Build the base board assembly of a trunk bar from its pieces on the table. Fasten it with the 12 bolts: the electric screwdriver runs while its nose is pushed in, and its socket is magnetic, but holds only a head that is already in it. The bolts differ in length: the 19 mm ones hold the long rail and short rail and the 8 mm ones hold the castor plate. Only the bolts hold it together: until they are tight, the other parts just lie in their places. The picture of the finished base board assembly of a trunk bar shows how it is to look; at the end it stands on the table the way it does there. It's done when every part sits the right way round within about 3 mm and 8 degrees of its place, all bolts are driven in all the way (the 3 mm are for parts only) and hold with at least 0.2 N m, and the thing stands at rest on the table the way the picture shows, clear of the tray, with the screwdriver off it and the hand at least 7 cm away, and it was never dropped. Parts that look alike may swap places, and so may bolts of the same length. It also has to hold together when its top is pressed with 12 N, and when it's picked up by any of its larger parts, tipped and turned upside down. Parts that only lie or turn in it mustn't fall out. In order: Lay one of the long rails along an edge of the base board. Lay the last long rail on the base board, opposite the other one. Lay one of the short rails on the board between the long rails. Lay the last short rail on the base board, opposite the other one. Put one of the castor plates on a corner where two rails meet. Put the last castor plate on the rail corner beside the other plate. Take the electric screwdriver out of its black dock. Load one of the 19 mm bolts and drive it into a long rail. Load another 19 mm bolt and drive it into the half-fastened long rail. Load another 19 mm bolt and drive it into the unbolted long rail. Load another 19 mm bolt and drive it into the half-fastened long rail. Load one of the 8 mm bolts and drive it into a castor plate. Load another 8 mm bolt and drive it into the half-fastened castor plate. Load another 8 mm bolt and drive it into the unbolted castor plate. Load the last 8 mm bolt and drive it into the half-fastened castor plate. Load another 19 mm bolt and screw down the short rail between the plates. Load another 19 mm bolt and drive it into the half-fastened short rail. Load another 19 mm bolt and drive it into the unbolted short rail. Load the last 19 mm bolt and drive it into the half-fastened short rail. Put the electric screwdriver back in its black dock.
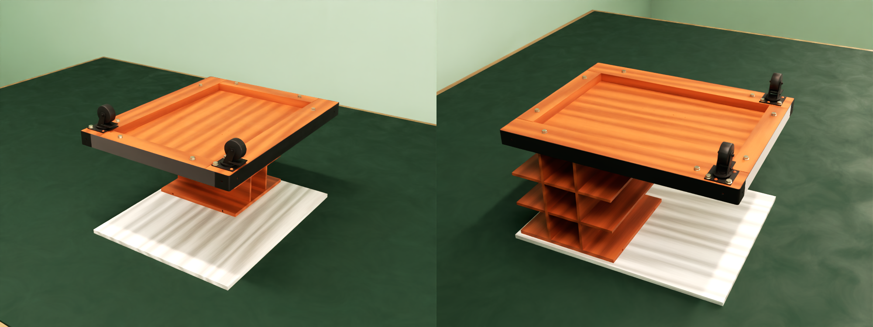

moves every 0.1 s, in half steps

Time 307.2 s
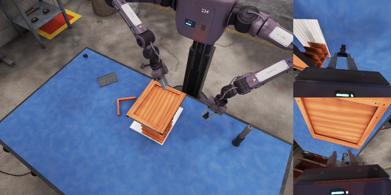C556 R512728420540582460531529590035e446638504 L568765393455586477579527445029e663662417

R490502445460484480500 L419442484526452533500
R491504447458486479500e487550517 L421446485524452532500
R491506447458488479500 L421448485526452533500
R493510448458488479500 L422452481526452533500
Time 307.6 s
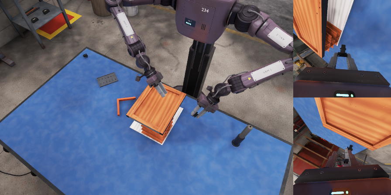C556 R510730408556560443528552581035e443649508 L550753389443578474582554483029e658662413

R493514448460490482500 L422458481526452533500
R492512450459492483500 L422460481526452533500
R493512454461492484500 L424464481526452533500
R494512463467494486500 L425468479526450533500e450522470
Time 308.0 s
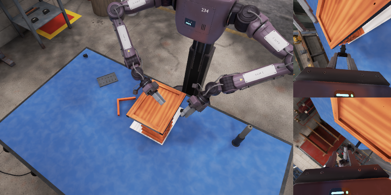C556 R508733396566534433530570565035e444663505 L533745385436569466565572524029e650667408

R498510472472496489500 L427470480524452532500
R497506482481496492500 L432474482522456530500
R498502491489498495500 L443478487520462525500
R501500498494500498500 L461486490514474517500
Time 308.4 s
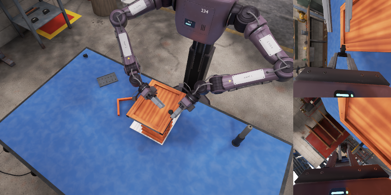C556 R507735393569523431532576557035e447672503 L519741380434562457537576553029e640672403

L476490495509484511500
hold
L499498502
hold
hold
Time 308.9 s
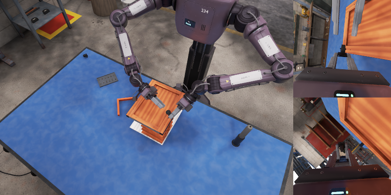C556 R507735393569522431532576557035e447672503 L517740380435561455532576556029e637674402

hold
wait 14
R505498497
R514500489
R522504482499500498500e515510471
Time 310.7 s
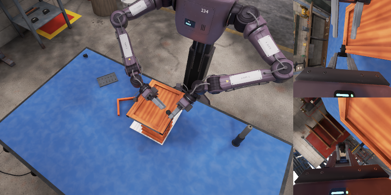C556 R509735391569522431532576556035e448673501 L517740380435561455532576556029e637673402

R528506475
R528506475498500499500
R525504478
R519504485
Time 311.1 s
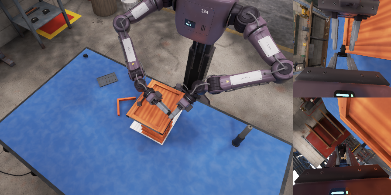C556 R515737385569521431533576556035e452676495 L517740380435561455532576556029e637674402

R514502489
R508500494
R507500496
L499498502
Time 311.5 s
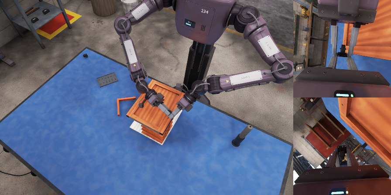C556 R517737383569521431533576556035e453677493 L517740380435561455532576556029e637674402

hold
R499498504500500500465
hold
hold
hold
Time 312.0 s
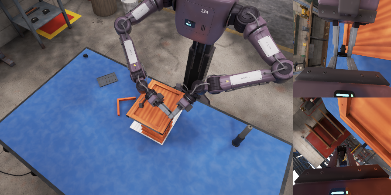C556 R517737383569521431533576556021e453677493 L517740380435561455532576556029e637674402

hold
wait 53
L501498502500500500524
hold
hold
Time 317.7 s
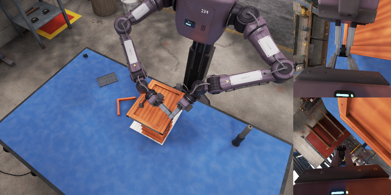C556 R517737383569521431533576556017e453677493 L517740380435561455532576556040e637674402

hold
hold
hold
L501498504
L505494506
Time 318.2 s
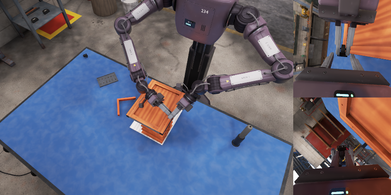C556 R517737383569521431533576556017e453677493 L517740380435561455532576556053e637674402

L512488510
L520478516e516484503
L527472521
L531470522
